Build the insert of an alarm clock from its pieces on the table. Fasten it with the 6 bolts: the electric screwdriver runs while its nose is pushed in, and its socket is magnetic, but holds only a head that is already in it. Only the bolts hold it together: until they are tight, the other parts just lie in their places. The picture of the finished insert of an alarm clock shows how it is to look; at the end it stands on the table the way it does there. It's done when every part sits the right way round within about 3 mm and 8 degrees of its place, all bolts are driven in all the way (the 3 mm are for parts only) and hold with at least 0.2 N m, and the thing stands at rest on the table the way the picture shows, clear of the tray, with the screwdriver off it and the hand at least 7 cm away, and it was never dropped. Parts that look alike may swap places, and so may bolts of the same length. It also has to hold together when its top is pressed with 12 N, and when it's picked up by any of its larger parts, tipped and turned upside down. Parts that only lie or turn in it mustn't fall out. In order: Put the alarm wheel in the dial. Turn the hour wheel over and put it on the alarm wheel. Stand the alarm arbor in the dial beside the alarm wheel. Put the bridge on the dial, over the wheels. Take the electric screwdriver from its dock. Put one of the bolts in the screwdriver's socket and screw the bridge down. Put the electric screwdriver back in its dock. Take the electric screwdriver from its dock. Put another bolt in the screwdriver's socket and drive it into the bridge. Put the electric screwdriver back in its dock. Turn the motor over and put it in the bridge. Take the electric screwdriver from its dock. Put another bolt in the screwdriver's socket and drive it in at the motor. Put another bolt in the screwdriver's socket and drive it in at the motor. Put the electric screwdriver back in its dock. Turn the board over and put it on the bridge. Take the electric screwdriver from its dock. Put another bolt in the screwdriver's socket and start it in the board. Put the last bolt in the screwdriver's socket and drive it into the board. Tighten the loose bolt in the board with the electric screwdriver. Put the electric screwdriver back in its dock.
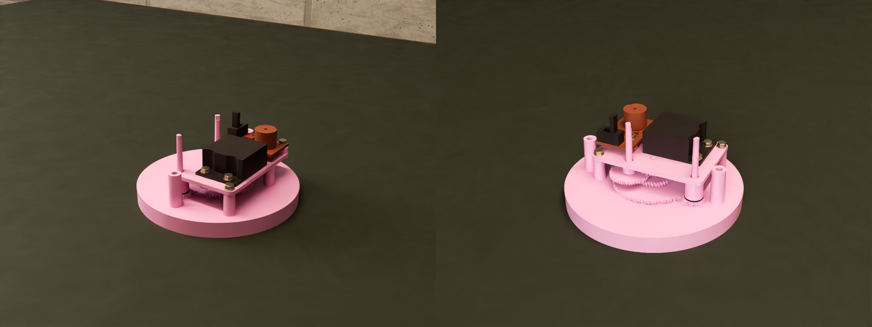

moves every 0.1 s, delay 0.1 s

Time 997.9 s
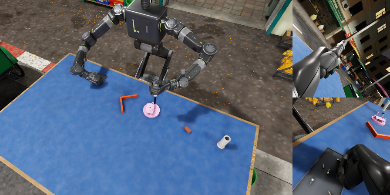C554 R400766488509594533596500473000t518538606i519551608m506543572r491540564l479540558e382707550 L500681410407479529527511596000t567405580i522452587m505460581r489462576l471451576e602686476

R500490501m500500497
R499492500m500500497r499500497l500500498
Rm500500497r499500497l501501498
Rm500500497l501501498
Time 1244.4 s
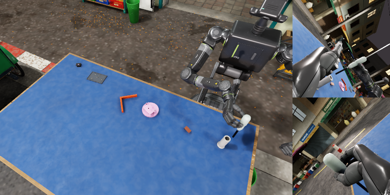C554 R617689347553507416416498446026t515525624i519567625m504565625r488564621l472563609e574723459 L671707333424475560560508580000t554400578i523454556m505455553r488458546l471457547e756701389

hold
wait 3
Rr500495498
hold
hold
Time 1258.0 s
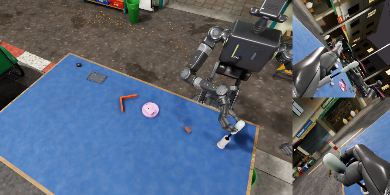C554 R616705347553516417416496446026t515525624i521567625m504566625r487565621l472563609e574727464 L671707333424475560560508580000t554400578i523454556m505455553r488458546l471457547e756701389

R500528502
R500523502
R500519502e504507506
R499517503
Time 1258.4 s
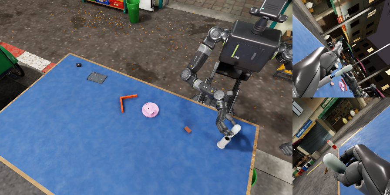C554 R616716347553515417416497446026t515525624i521567625m504566625r487565621l472563609e577732467 L671708333424475560560508580000t554400578i523454556m505455553r488458546l471457547e756701389

R499516502
R500515502
R500509501
hold
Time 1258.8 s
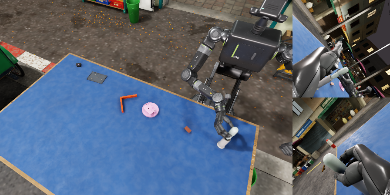C554 R616723347553516417416496446026t515525624i521567625m504566625r487565621l472563609e579735470 L671708333424475560560508580000t554400578i523454556m505455553r488458546l471457547e756701389

hold
R500498502
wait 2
R500499501
R500501501
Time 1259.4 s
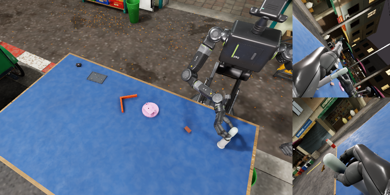C554 R616723347553516417416496446026t515525624i521567625m504566625r487565621l472563609e579735470 L671707333424475560560508580000t554400578i523454556m505455553r488458546l471457547e756701389

R500503501
R500503501t503535486
R500503501
R499502501
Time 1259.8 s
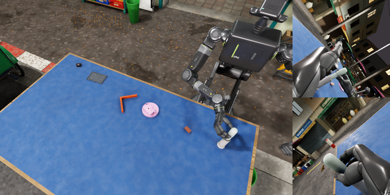C554 R616724347553515417416496446026t515525624i521567625m504566625r487565621l472563609e580736470 L671708333424475560560508580000t554400578i523454556m505455553r488458546l471457547e756701389

R500498501
hold
R500498501
hold
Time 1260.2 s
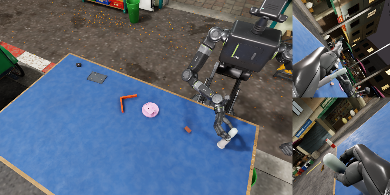C554 R616724347553516417416496446026t515525624i521567625m504566625r488565621l472563609e580736470 L671708333424475560560508580000t554400578i523454556m505455553r488458546l471457547e756701389

Rm500490496
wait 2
R499499502t502525492i500486496m500493498r500496499
Rt500508498i500496499m500498499r500499500
Rt500499500i500501500m500501500r500501500l500501500
Rt500499500i500501500m500501500r500502500l500502500
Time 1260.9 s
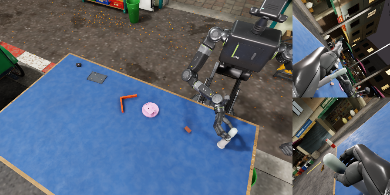C554 R616724347553516417416496446029t515523624i521568626m504567625r487566622l472563609e580736470 L671707333424475560560508580000t554400578i523454556m505455553r488458546l471457547e756701389

Rt500499500i500502500m500502500r500502500l500503500
Rt500499500i500502500m500502500r500503500l500503500
Rt500495500i500506500m500506500r500507500l500508500
Rt500491500i500510500m500511500r500511500l500515500
Rt500487500i500514500m500515500r500515500l499519500
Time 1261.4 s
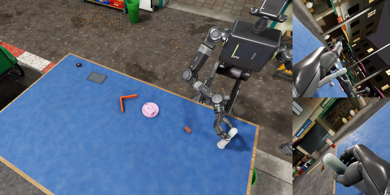C554 R616724347553516417416497446037t515520624i521573626m504572625r487571622l472570610e580736470 L671707333424475560560508580000t554400578i523454556m505455553r488458546l471457547e756701389

Rt500485500i500516500m500517500r500517500l500517499
Rt500485500i500516500m500516500r500516500l501514498
Rt500490500i500510500r500511500
hold
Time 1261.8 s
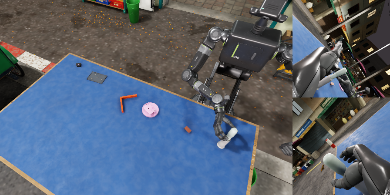C554 R616724347553516417416496446078t515501625i521594626m503593626r487593622l472593608e580736470 L671707333424475560560508580000t554400578i523454556m505455553r488458546l471457547e756701389

Rl500503499
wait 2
R499498502
R496498506
R493497511
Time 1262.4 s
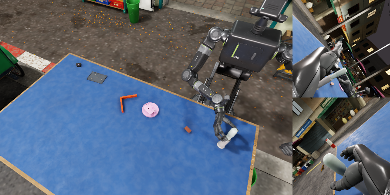C554 R616724347553516417416496446080t515499624i521594626m503595625r487595622l472596607e579736471 L671707333424475560560508580000t554400578i523454556m505455553r488458546l471457547e756701389

R491497514
R490495517
R487492524
R483489529e477495522
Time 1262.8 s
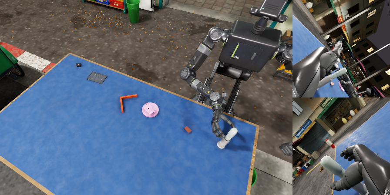C554 R612723353553516417416497446080t515499624i521594626m503595625r487595622l472596607e575736477 L671707333424475560560508580000t554400578i523454556m505455553r488458546l471457547e756701389

R481485530
R483480526
R488474520
R492470515e482484503
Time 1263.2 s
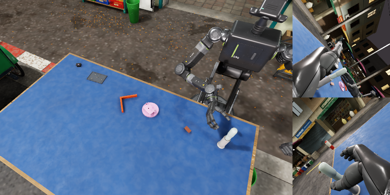C554 R605716365553516416416497446080t515499624i521594626m503595625r487595622l472596607e565732485 L671707333424475560560508580000t554400578i523454556m505455553r488458546l471457547e756701389

R495473510
R496480507
R498489504
hold
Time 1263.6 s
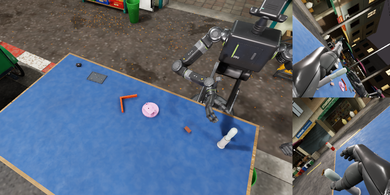C554 R603707368553516417416497446080t515499624i521594626m503595625r487595622l472596607e561728485 L671707333424475560560508580000t554400578i523454556m505455553r488458546l471457547e756701389

hold
hold
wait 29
R498499502500500501500t500495500i500505500m501505500r500505500l500504498 Li500500499m500499499r500499500l500501500
R496500504502499503500t500490499i499507500m501510500r500511500l500508496 Lt504502501i499501514m500502516r501503516l501503512
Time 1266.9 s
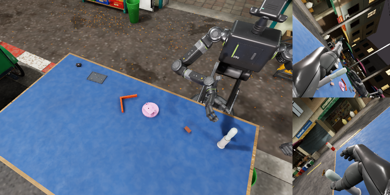C554 R603707369553516417416496446083t515498625i521596626m504596626r487596622l472596606e561728485 L671707333424475560560508580000t554400578i523454556m505455553r488458546l471457547e756701389

R494501506504497505500t500490499i499507499m500511500r500511500 Lt508503501i499488537m500490541r501495540l500494532
R490501509505496508500i500506499l499506497 Lt509504502i500468546m500463554r499467555l497474541
R486502512507494510500 Lt507503501i501465533m500464539
R483503514509493512500 Lr498472519l497479513
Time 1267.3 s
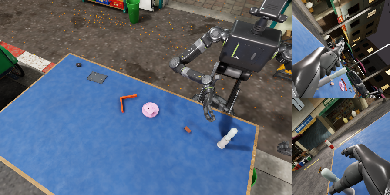C554 R600708372555528421420492441096t515488623i521604625m504606626r487607622l472604602e553720488 L671707333424475560560508580000t563404580i522429602m505429607r487436601l469440588e756701389

R483503516510493514500e472461514 Li501490502m500487504r500489505l499492503
R482503516510493515500i500502499 Lr500493502
R482503516510492514500 Ll500499500
R482504516511492514500
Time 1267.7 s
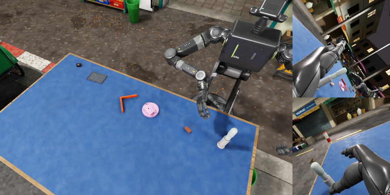C554 R592711378555550433429486431096t515488623i521602625m504607626r487607622l472604602e543705494 L671707333424475560560508580000t564404580i523420604m505417611r487423606l468432591e756701389

R481504515511492514500
R481504515510492514500
R481504515510492514500
R482504515510493514500
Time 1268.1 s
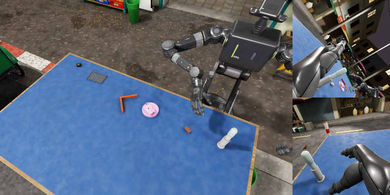C554 R585714385549570448440484421096t515488623i521602626m504607626r487607622l472604602e539693500 L671707333424475560560508580000t564404580i523419604m505416611r487422606l468432591e756701389

R483503515510493515500
R484503514511492515500
R485503513511492514500e497481502
R484503515510492514500
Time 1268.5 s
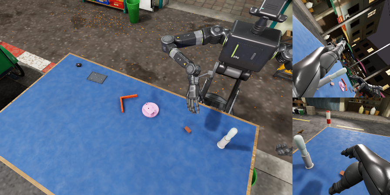C554 R577716391538586465453485413096t515488623i521602626m504607626r487607622l472604602e537685502 L671707333424475560560508580000t564404580i523419604m505416611r487422606l468432591e756701389

R484503517510493515500
R486504517510493515500
R486504515510492515500
R486505514510492514500
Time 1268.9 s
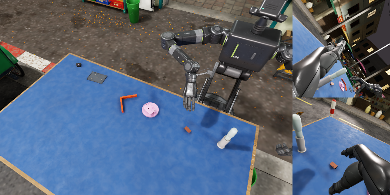C554 R570719398521596481465490407096t515488623i521602626m504607626r487607622l472604602e536680503 L671707333424475560560508580000t564404580i523419604m505416611r487422606l468432591e756701389

R487506514510493514500
R487505513510494513500
R489503511508494511500
R491503509506496508500
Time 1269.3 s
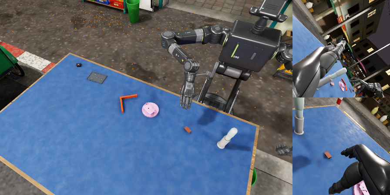C554 R565722404505600496476497403096t515488623i521602626m504607626r487607622l472604602e536678503 L671707333424475560560508580000t564404580i523419604m505416611r487422606l468432591e756701389

R494502507504497505500
R497500504502499503500
hold
hold
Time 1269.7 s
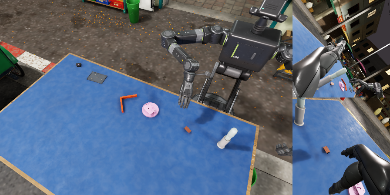C554 R563722406500600500478500403096t515488623i521602626m504607626r487607622l472604602e536678503 L671707333424475560560508580000t564404580i523419604m505416611r487422606l468432591e756701389

hold
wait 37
L497499501
L490501501500499500500
L479503501499498500500
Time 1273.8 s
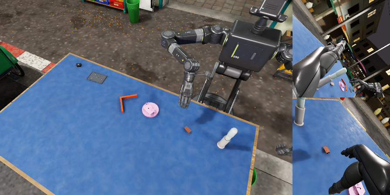C554 R563722406500600500478500403096t515488623i521602625m504607626r487607622l472604602e536678502 L670708333424475560560508580000t564404580i523419604m505416611r487422606l468432591e755701388

L468504500499496501500
L458505500499495501500
L452505501498495501500
L449504501498494501500
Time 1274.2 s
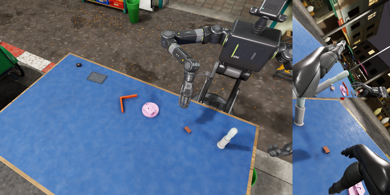C554 R563722406500600500478500403096t515488623i521603625m504607626r487607622l472604602e536678502 L656710333421475556555510583000t564404580i523419604m505416611r487422606l468432591e747706386

L448505500498494501500
L450507499499494501500
L455507497499494501500
L462506498499495501500
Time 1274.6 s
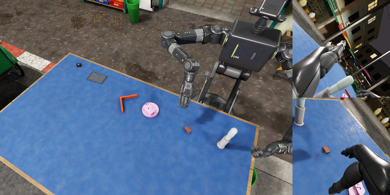C554 R563722406500600500478500403096t515488623i521603625m504607626r487607622l472604602e536678502 L634713332417475550549513586000t564404580i523419604m505416611r487422606l468432591e733712385

L473503499499496500500
L484501501
L494500501
hold
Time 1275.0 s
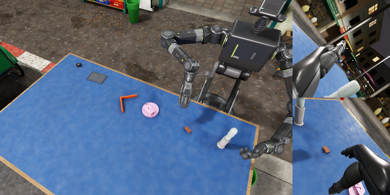C554 R563722406500600500478500403096t515488623i521603625m504607626r487607622l472604602e536678503 L623715332415475547545514588000t564404580i523419604m505416611r487422606l468432591e726714385

hold
hold
hold
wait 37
L500499504
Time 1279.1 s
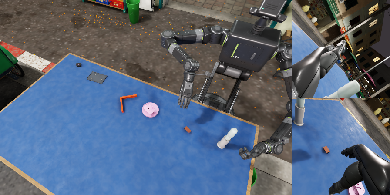C554 R563722406500600500478500403096t515488623i521604625m504607626r487607622l472604602e536678503 L624715332415475547545514588000t564404580i523419604m505416611r487422606l468432591e726714385

L498499510
L494499518
L491498524
L488499526500500501500
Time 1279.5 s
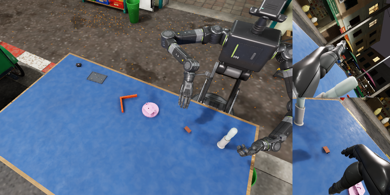C554 R563722406500600500478500403096t515488623i521604625m504607626r487607622l472604602e536678503 L621715338415475547545514588000t564404580i523419604m505416611r487422606l468432591e729716386

L486500523
L484501521
L484500521
L487499520
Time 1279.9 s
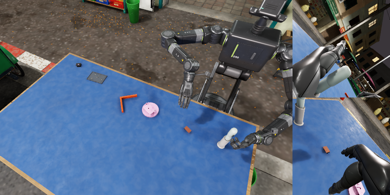C554 R563722406500600500478500403096t515488623i521604625m504607626r487607622l472604602e536678503 L615715347415474547545514588000t564404580i523419604m505416611r487422606l468432591e728721389

L492499516
L496498513
L497498512
L498499512
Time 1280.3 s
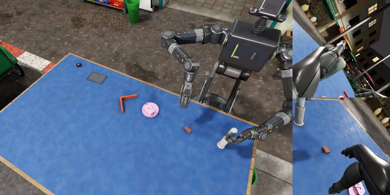C554 R563722406500600500478500403096t515488623i521604625m504607626r487607622l472604602e536678503 L612715353415474547544514588000t564404580i523419604m505416611r487422606l468432591e728723391

L499499512
L500499510
hold
hold
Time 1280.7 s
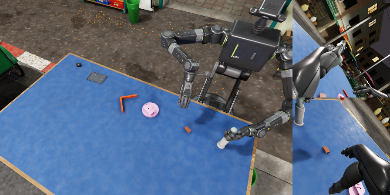C554 R563722406500600500478500403096t515488623i521604625m504607626r487607622l472604602e536678503 L611715357415474547544514588000t564404580i523419604m505416611r487422606l468431591e729725392

Li500508497m500508496r500508496
L501499501500500500500i499513493m500514492r501513492
Li500501500m500514492r501513492
Lm500512491r501512491
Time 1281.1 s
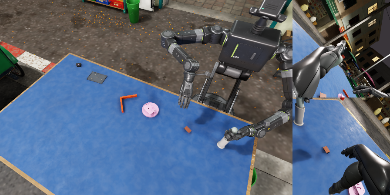C554 R563723406500600500478500403096t515488623i521604625m504607626r487607622l472604602e536678503 L611715357415475547545515588000t564404580i523425602m505431603r488435598l468431591e729724392

Lm500511490r500510490
Li500498501m500509489r500509490
Li500505497m500502498r500502498l501505496
Lt499500500i500506496m500502498r500502498
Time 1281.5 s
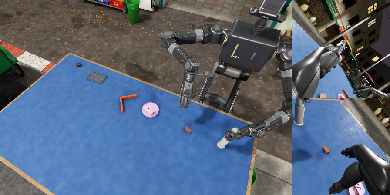C554 R562723406500600500478500403096t515488623i521604625m504607626r487607622l472604602e536678503 L611715356415475547545515588000t564404580i523425602m505438596r488442591l469434589e729724392

Lt498499500i500506496m500502497r500502498l501505497
Lt497499499i499506497l500504498
L501499502t496498499i499506496m500504496r500503496l500504498
L499499501t496498499i500506496m500503496l500504498
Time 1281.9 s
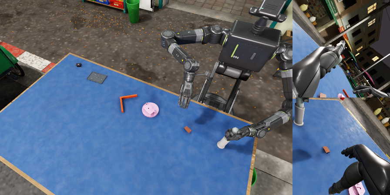C554 R563722406500600500478500403096t515488623i521604625m504607626r487607622l472604602e536678503 L611715357416475547545515588000t561403579i522431598m505440594r488444590l469438586e729724392

L497499501t495498499i500505497m500503496r500502497l501503498
L497499501r500502497
Lt496499499i500503498m500502497
Li500503498m500502497r500502497l500501499
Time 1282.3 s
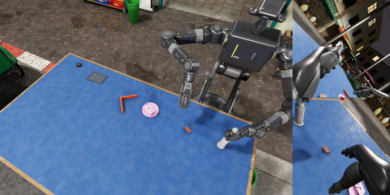C554 R563722406500600500478500403096t515488623i521604625m504607626r487607622l472604602e536678503 L610715356415476547545515588000t556401578i522435597m504443592r488447588l470440584e728724391

Lm501502497
L500495503i500503497m501502497r500502497l500501499
L500490503i500503497m500502497
L501484502i500503497r500502497l500501499
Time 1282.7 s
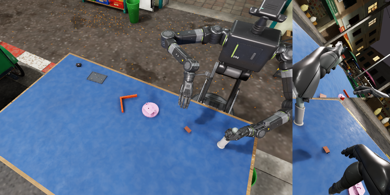C554 R563723406500600500478500403096t515488623i521604625m504607626r487607622l472604602e536678503 L610714356415476547545515588000t555401578i523437595m505445591r488449586l470441583e729724391

L501478501i499503497m500502497
L499471501500499500500t503501501i499503497m500502497r500502497l500501499
L498465500500499499500t506502502m500502497l500501499
L499459499500500498500t508503502i500503497m500502497r500501497
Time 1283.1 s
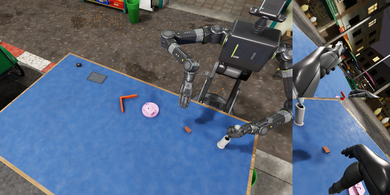C554 R563722406500600500478500403096t515488623i521604625m504607626r487607622l472604602e536678503 L609703356415476546544514589000t558402578i522440593m505448589r488452584l470442582e730720389

L500457499500500498500t506503501m500502497r500501497l500501499
L499458498500499498500i500503497m500502497r500501497
L497462497m500502497r500501497l500501499
L498470497500500498500i500503497m500502497r500501497
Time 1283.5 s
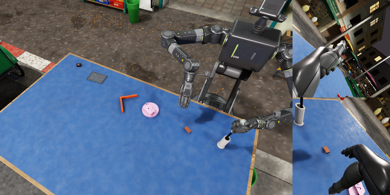C554 R563722406500600500478500403096t515488623i521604625m504607626r487607622l472604602e536678503 L608687355414477546544512589000t564404579i522443591m505450587r488453583l469443581e731711384

L499478498m500502496r500501497l500501499
L500488500i500502497r500501497
L501495501i500502497m500502496r500501497
Li500502497r500501497l501501499
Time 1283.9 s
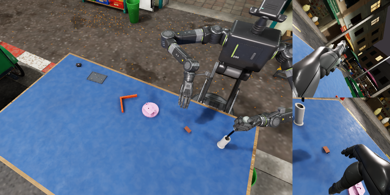C554 R563722406500600500478500403096t515488623i521604625m504607626r487607622l472604602e536678503 L608682355414478546544511589000t564405579i522445590m505452585r488455581l469444580e731706381

Li500502497r500501497
Li500502497m500502496r500501497
Li500502497r500501497l500501499
Li500502497r500501497
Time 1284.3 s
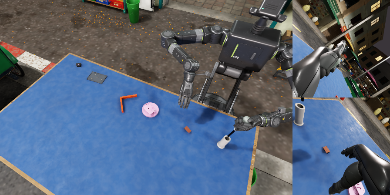C554 R563722406500600500478500403096t515488623i521604625m504607626r487607622l472604602e536678503 L608681355414478546544512589000t564405579i522447589m505454584r488457580l470445579e731706381

Li500502497m500501496l500501499
Li500502497m500501496r500501497l500501499
Li500502497
Li500502497m500501496r500501497l500501499
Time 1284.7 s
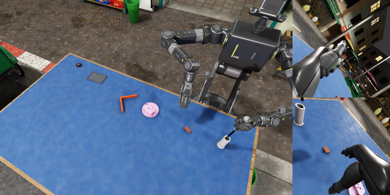C554 R563722406500600500478500403096t515488623i521604625m504607626r487607622l472604602e536678503 L608681355414478546544512589000t565405579i522448588m505455583r489458579l470446578e731706381

Lm500501496r500501497
Li500502497l500501499
Lm500501496r500501497
Ll500501499
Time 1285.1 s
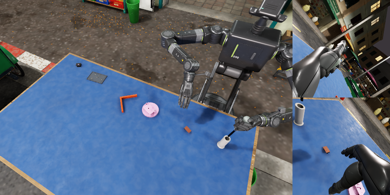C554 R563722406500600500478500403096t515488623i521604625m504607626r487607622l472604602e536678503 L608681355414478546544512589000t565405579i522449588m505456583r489459579l470447578e731706381

Li500502496m500501496r500501497
Ll500501499
Lm500501496r500501496
Li500502496
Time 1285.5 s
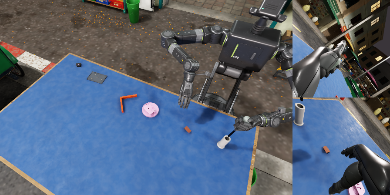C554 R563722406500600500478500403096t515488623i521604625m504607626r487607622l472604602e536678503 L608681355414478546544512589000t565405579i522450588m505456582r489460578l470448577e731706381

Lm500501496l500501499
hold
Lm500501496
Li500502496
